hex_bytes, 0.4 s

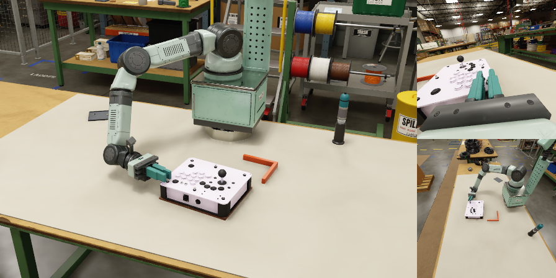R -134 753 1238, 79 -1 -62, -62 -3 -78, 13. Camera 829, 0 45 89, 100 0 0

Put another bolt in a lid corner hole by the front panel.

85F7F38008037E57FDDCB
